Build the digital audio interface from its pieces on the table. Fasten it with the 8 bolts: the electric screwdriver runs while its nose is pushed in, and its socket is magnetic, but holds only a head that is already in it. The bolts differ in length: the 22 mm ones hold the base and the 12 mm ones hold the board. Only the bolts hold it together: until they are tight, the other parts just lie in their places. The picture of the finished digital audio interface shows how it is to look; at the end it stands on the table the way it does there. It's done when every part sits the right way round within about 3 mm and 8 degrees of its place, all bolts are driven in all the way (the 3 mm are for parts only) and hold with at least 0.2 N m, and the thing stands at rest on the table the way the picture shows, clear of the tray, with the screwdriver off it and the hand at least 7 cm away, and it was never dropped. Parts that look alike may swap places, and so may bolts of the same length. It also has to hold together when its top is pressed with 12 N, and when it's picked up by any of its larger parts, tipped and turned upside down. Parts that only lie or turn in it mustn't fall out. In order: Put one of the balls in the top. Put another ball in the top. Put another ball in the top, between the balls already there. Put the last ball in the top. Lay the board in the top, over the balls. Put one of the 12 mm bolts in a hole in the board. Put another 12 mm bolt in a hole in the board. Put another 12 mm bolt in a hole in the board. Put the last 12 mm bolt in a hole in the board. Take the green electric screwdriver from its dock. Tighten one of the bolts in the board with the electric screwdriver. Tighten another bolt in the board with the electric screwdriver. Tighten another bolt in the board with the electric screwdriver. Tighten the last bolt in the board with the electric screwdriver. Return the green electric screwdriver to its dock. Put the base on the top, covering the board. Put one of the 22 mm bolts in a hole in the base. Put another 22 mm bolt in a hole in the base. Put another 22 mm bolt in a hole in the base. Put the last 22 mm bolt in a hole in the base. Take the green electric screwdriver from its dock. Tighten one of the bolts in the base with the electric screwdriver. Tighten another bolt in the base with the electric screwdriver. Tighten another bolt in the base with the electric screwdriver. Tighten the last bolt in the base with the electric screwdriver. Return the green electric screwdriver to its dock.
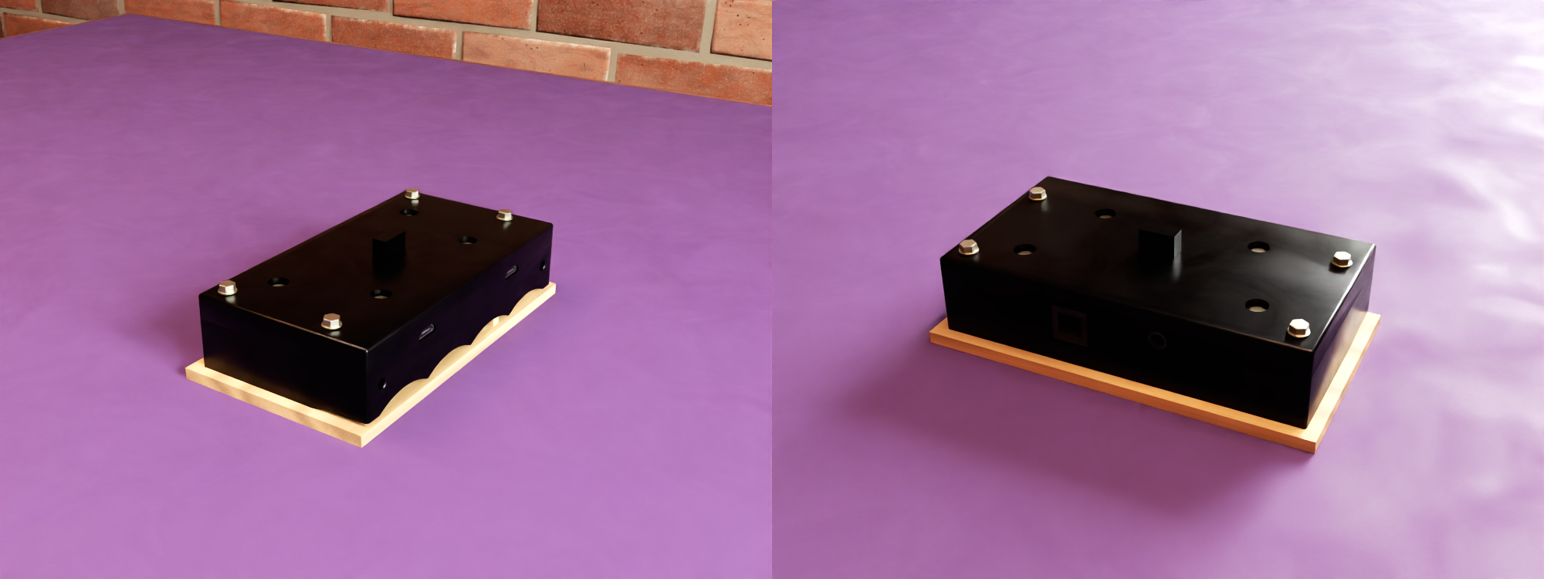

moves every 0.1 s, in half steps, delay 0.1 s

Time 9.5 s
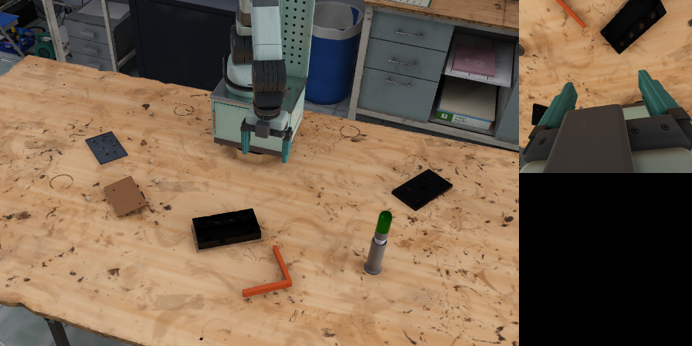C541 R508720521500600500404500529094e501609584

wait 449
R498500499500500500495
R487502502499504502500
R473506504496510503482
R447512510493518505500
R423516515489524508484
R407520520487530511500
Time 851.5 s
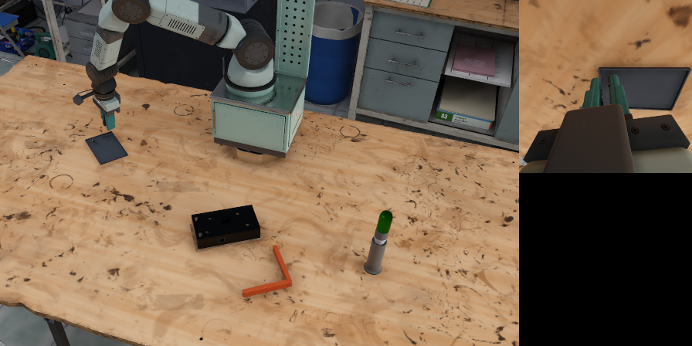C541 R376779627493599508566511425015e417651598

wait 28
R496502495
R488506489
R476514478
R468520471
R472526476
R483530489
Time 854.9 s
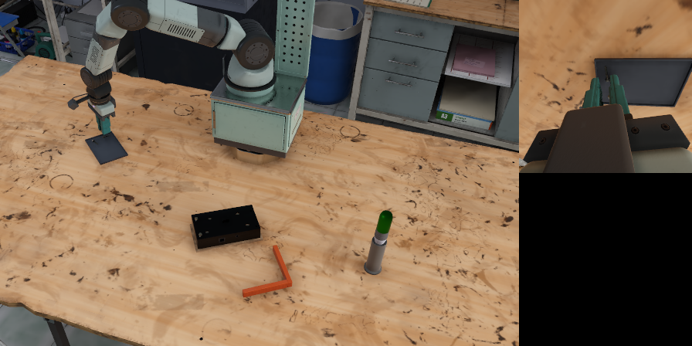C541 R372781622493599508566511425015e416656594

R494526494
R499516497
R500508500
R499506502
hold
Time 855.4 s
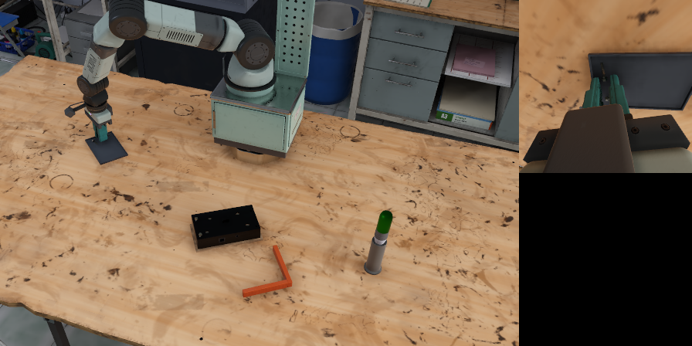C541 R370787621493599508566511425015e414661593

hold
R500500500498500499485
hold
R500500500500500500500
hold
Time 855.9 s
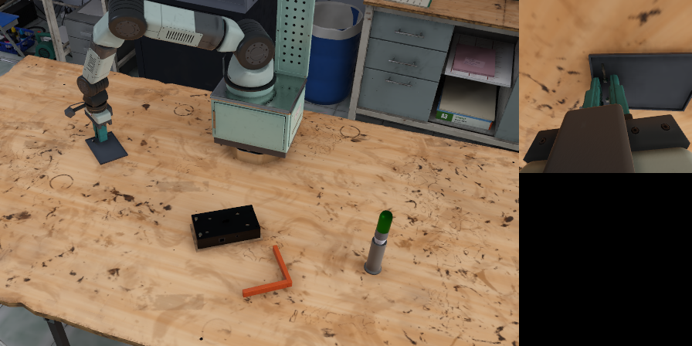C541 R370787621493599508566510425009e414661594

hold
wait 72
R500498500
R501488498
R503476495500496500500
R513468475495476502500
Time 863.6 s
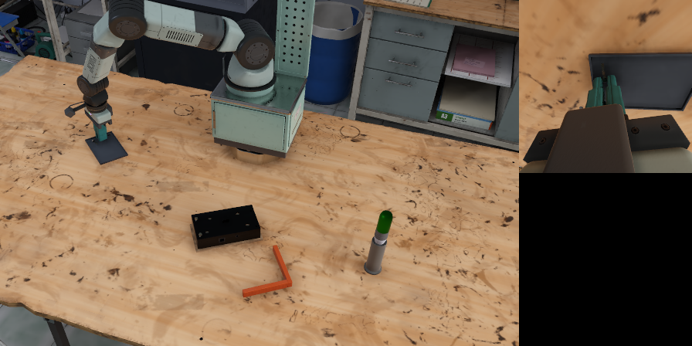C541 R370786621493599508566510425008e414661594

R528468454489454503500
R538476439484440505500
R542482432482436504500
R544482431481432506500
R544484433482432504500
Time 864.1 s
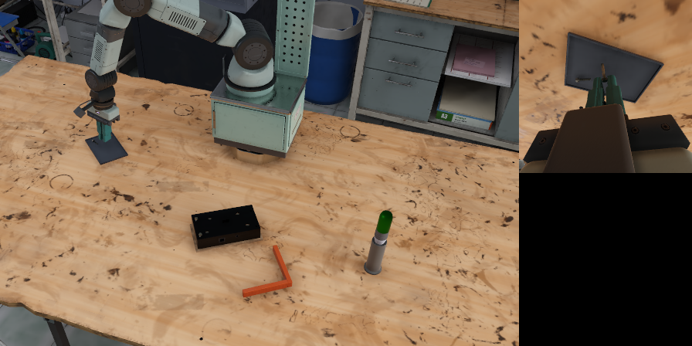C541 R377779609489599494590507456008e418648604

R545482434481434501500
R548480433482434499500e506488551
R550480434483432498500
R552484435482432495500
R553486436481432492500
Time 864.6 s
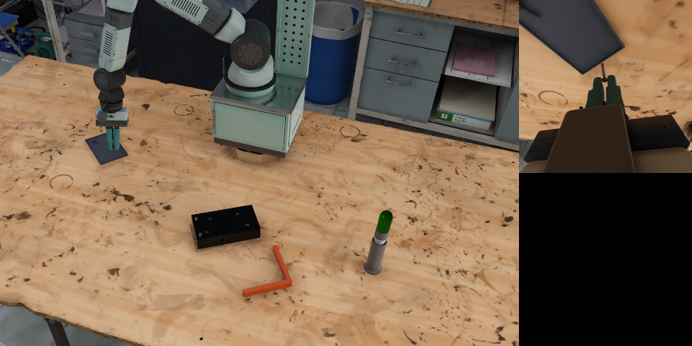C541 R390775591498597474599506516008e420643619

R555486441484432491500
R557486445485432490500
R561486447486432488500
R561486451487434486500
R557488454490434485500
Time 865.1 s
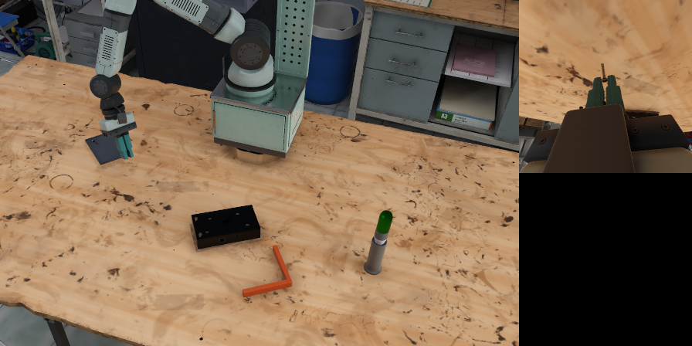C541 R403771577522592467575506566008e419644617

R559488455493432483500
R559488459495434484500
R560488460496434482500
R562490461499432481500
R561492463501432482500
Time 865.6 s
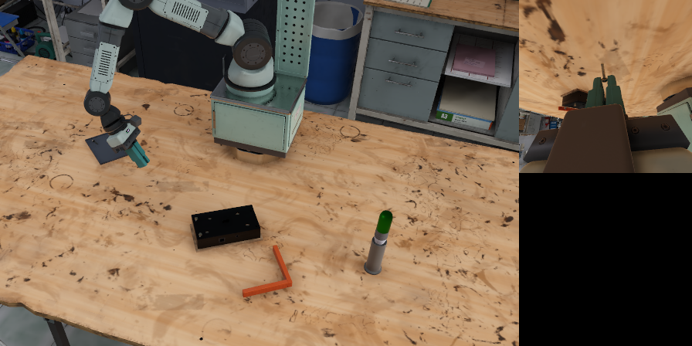C541 R420767564553584486518505598008e418649604

R558492465502432483500
R560492465504432484500e514530421
R561494467507432483500
R560496469509432484500
R557496470512434486500
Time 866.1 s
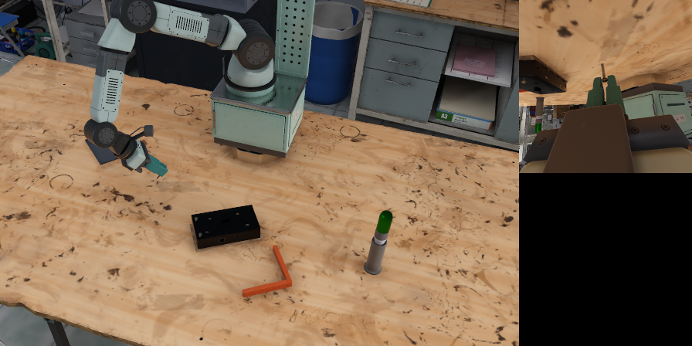C541 R436765555562574526457504590008e421656583

R553496470513434489500
R553494470513434489500
R553494470515432490500
R551494469515432492500e566534417
R548498471516434495500
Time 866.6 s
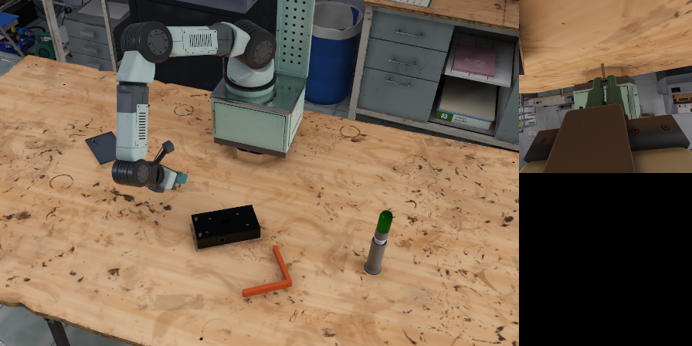C541 R451764547540562568413503549008e434664558

R550498470517434498500
R550496470518432501500
R549496469518432501500
R549498468517432502500
R553500465518432505500
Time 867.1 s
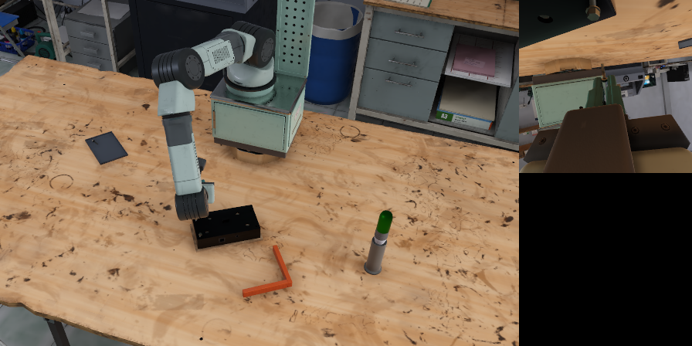C541 R464763539492549587401502490008e456672539

R550500463514434508500e602530460
R553502461513434509500e616522467
R557502463512432511500e634512475
R563502464514430512500e654508486
R561502463511432513500e653506499
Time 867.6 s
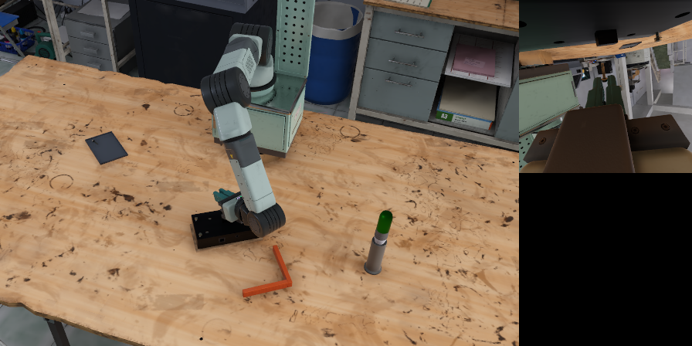C541 R478763529438535570425501434008e487678529

R561502458508434515500e642510511
R565502456507432517500
R564504457507434517500e621514529
R558506461506440515500
R553508465505448512500
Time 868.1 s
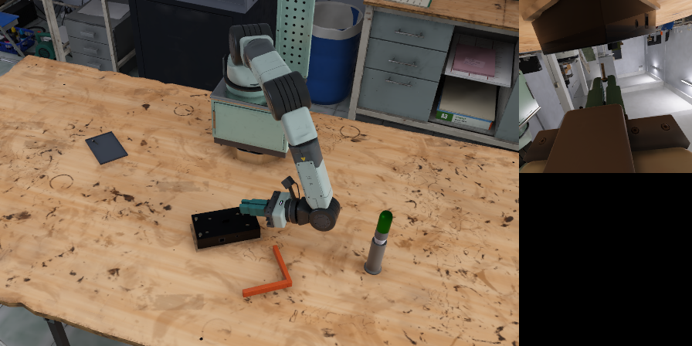C541 R495764518404518523477501403008e523681532

R535514478502464508500
R519520490501482503500
R504516497502494501500
hold
R500500500
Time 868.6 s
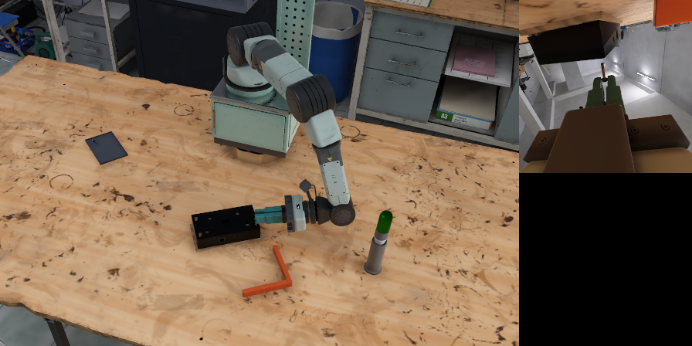C541 R503767513401512496505503400008e535686536

hold
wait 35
R502502501
R501508503
R503510504
hold
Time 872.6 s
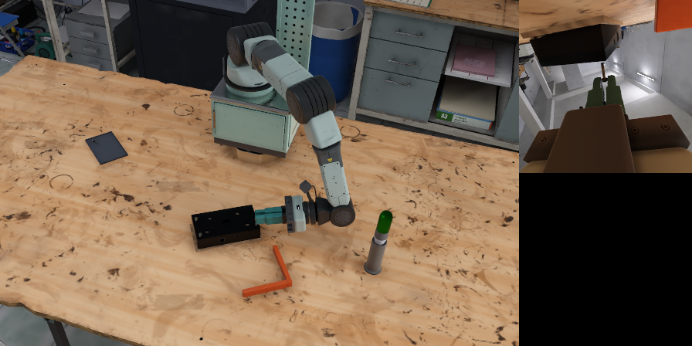C541 R503768513401512496505503400008e535686536

hold
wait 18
R500504500
R498510499
R498512499
R500512500
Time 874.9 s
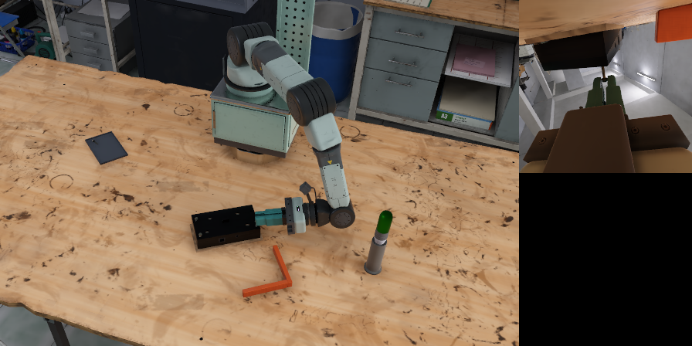C541 R503770513401512496505503400008e536688536

R500512500
R500512500503500499500
R500510500
hold
hold
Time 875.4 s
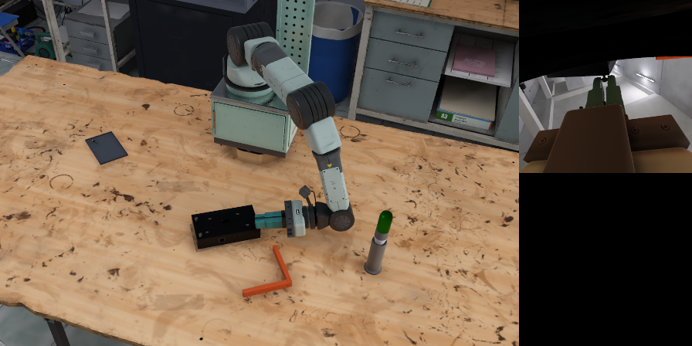C541 R503773513401512496505504400008e536691536

hold
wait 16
R500500500500500500515
R500500500500500500506
hold
hold
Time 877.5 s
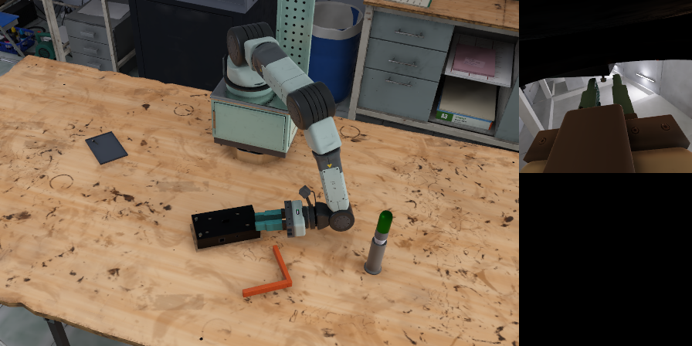C541 R503773513401512496505504400015e536691536

hold
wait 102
R503494499
R509482500
R501472507499502497500
R476470519499504490500
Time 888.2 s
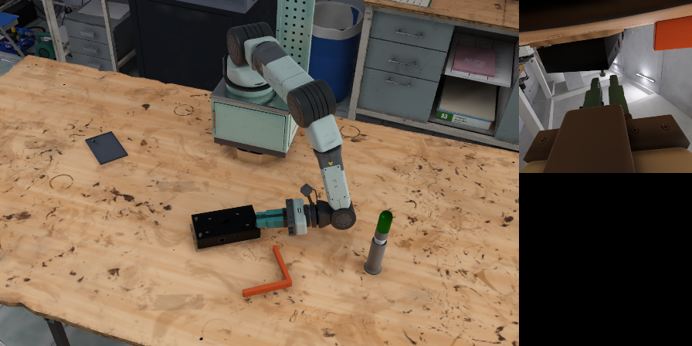C541 R504770513401513496505504400014e536689537

R447472530497508485500
R426480539497510480500
R413490546497512476500
R409496551498514474500
R410500551497514476500e416440495
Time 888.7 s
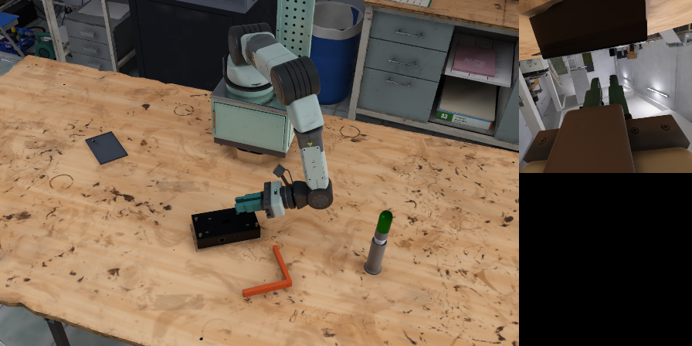C541 R487765523404529503497502400014e525672535

R412502548496514475500
R411502547496514475504
R407500550496512475500
R410498553495512477500
R413496555493512476500
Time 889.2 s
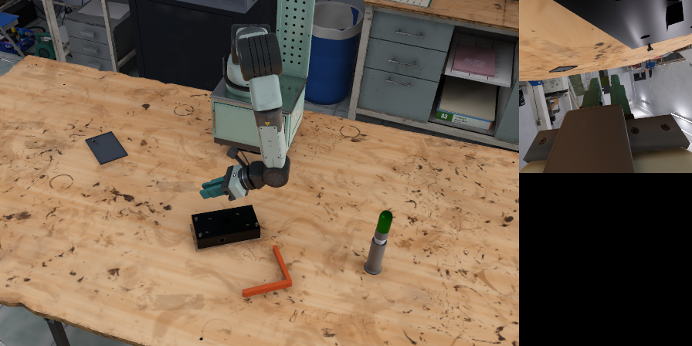C541 R463766536414550512486500401018e503657535

R418498555493512476500e411452529
R411500559493512476500
R413502560493512476500
R414502558493512476503
R414504558490512476500
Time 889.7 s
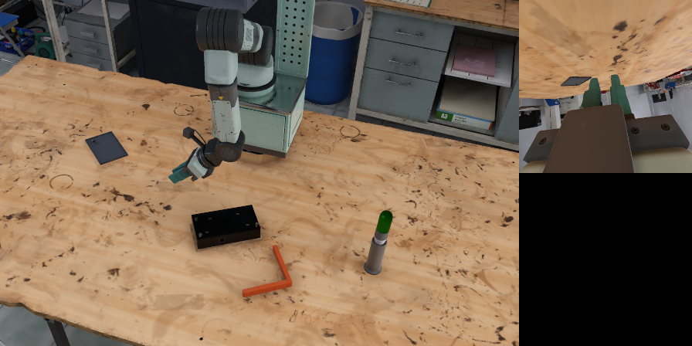C541 R440766551429569517475498403018e480645543

R417508557490512476500
R422510560490512476495
R423508563489512478500
R424510564487510477500
R424512561487510477500
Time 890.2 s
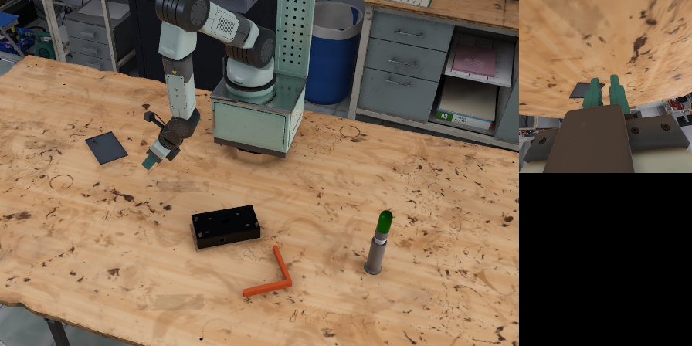C541 R419768567447583516463495407016e457638558

R426512560486510479500
R427510563488510480500
R425510566486512479500
R426512565486510479500
R426516565486510479500
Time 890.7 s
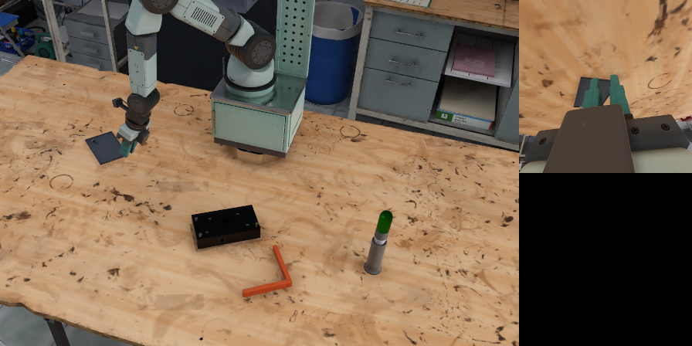C541 R399771584466594510453493412016e437636579

R424518568485510481500
R427520572484510480500
R429520573484510480500
R431518567485510482500
R438518564486508483500
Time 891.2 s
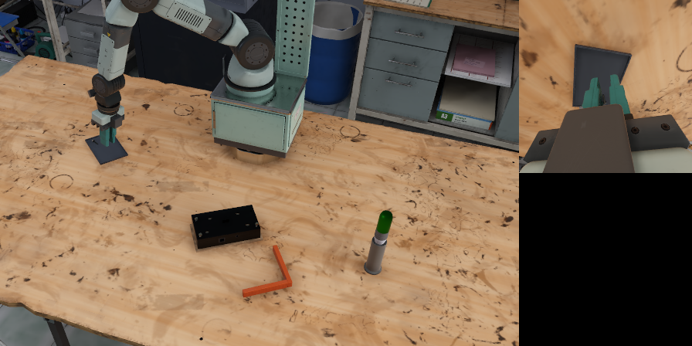C541 R380776602485599499444491418016e424643596

R448516554489508487500e464540544
R465512535491506491500
R481504517
R492502507498500499500
hold
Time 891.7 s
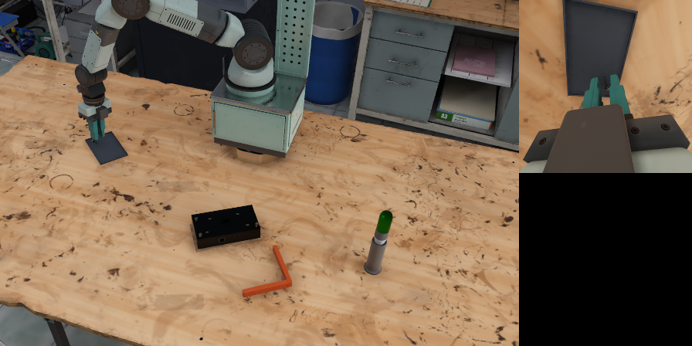C541 R370779612494599492439490421016e416651605

hold
hold
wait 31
R497500501
R493504505
R484512512
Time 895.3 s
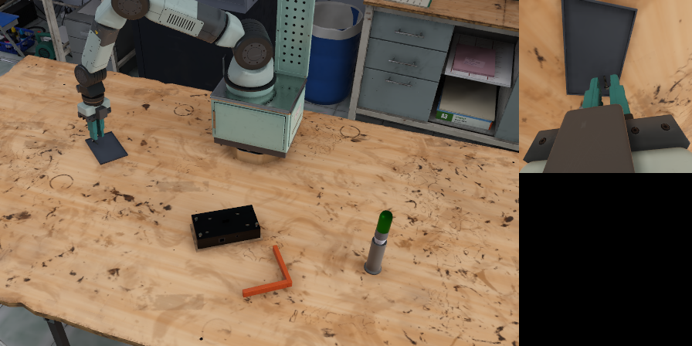C541 R369779612493599492440490421016e416652605

R476520519500502500500
R473524520
R482528513
R492528507
R497520501
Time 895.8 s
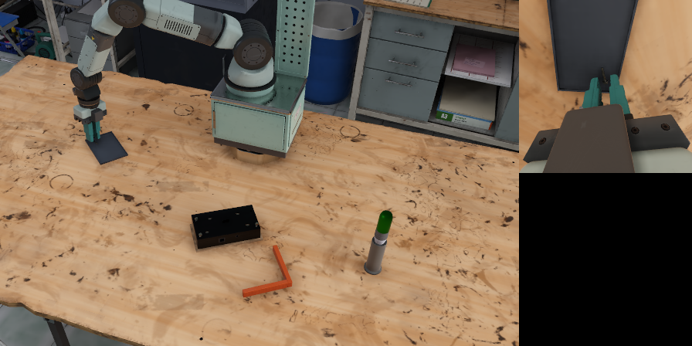C541 R364785616494599492439490422016e412659607

R500512500
R500506500
hold
hold
R500500500500500500484
hold
